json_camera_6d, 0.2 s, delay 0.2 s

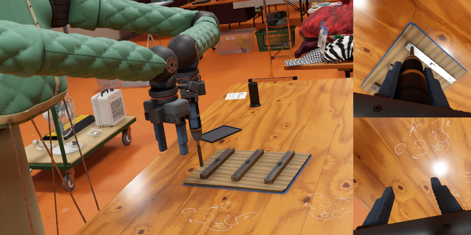R -9 74 1279, 16 95 29, 73 8 -68, 60. L 51 11 1511, 16 94 29, 4 -30 95, 35. Camera 635, -15 -95 -29
{"right": {"position": [-0.009, 0.074, 1.279], "rotation": [0.666, -0.315, 0.676, 0.729, 0.085, -0.679], "gripper": 0.060}, "left": {"position": [0.051, 0.011, 1.511], "rotation": [-0.986, 0.142, 0.086, 0.041, -0.300, 0.953], "gripper": 0.035}}

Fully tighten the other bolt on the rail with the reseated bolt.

{"right": {"position": [-0.009, 0.074, 1.279], "rotation": [0.666, -0.315, 0.676, 0.730, 0.084, -0.679], "gripper": 0.060}, "left": {"position": [0.055, 0.013, 1.513], "rotation": [-0.986, 0.142, 0.086, 0.040, -0.301, 0.953], "gripper": 0.000}}
